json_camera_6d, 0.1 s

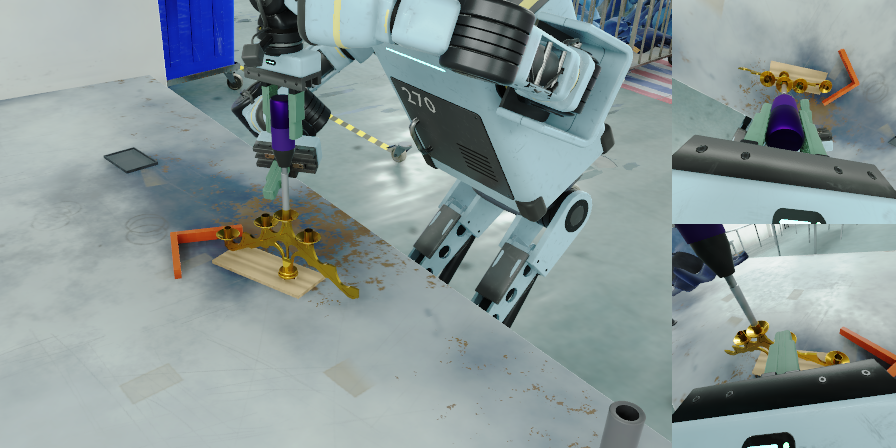R -110 -56 1234, -26 73 -63, -96 -14 24, 0. L -79 -148 1115, 0 88 48, -80 -29 52, 36. Base. Camera 1442, 1 -88 -48
{"right": {"position": [-0.110, -0.056, 1.234], "rotation": [-0.090, -0.667, -0.739, -0.961, -0.137, 0.241], "gripper": 0.000}, "left": {"position": [-0.079, -0.148, 1.115], "rotation": [-0.599, 0.381, -0.705, -0.801, -0.289, 0.524], "gripper": 0.036}, "base": [0.000, 0.000, 0.000]}

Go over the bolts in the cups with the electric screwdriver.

{"right": {"position": [-0.111, -0.056, 1.234], "rotation": [-0.091, -0.666, -0.740, -0.961, -0.136, 0.241], "gripper": 0.000}, "left": {"position": [-0.080, -0.147, 1.115], "rotation": [-0.600, 0.369, -0.709, -0.799, -0.296, 0.523], "gripper": 0.000}, "base": [0.000, 0.000, 0.000]}
